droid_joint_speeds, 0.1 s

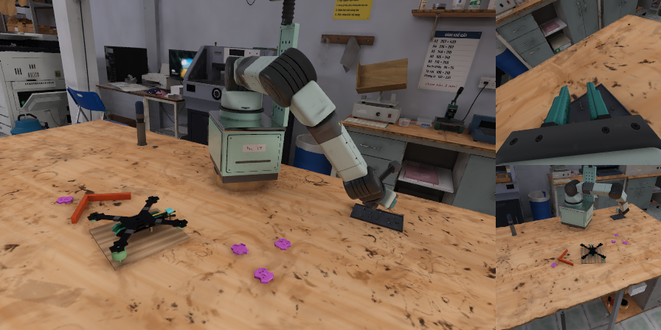R joints -86 81 41 94 -143 -31 -134, -384 324 817, -80 -35 -48, -35 93 -9, 30. Camera 286 953 1220, -29 -88 -37, -96 29 7

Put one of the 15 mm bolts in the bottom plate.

[-0.07, 0.14, -0.23, -0.22, 0.28, -0.47, -0.65, 0.68]
